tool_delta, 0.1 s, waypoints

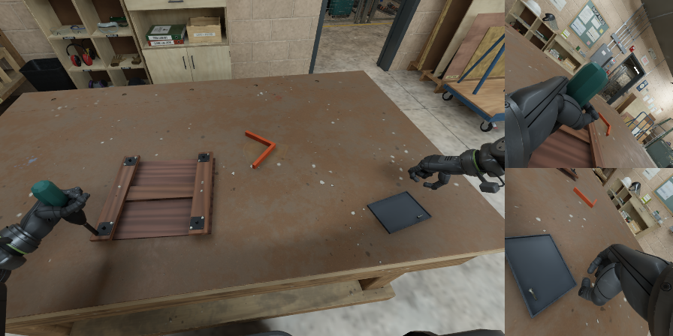R 475 519 391, -1 100 0, -73 -1 68, 4, tips 15 27 90, 15 51 91, 5 37 62, -8 34 55, -18 33 50. L -354 404 277, 93 2 38, 37 5 -93, 0, tips 12 -37 97, 18 -23 94, 6 -33 65, -8 -32 64, -19 -31 62. Base. Camera 587, 0 75 66, 100 0 0

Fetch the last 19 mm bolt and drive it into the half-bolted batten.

R500501500500500500499t501501500i501499500m500500500r500500500l500500500 L497500499499501499500t511482492i504518483m500499494r500498491l501498488 B500501500
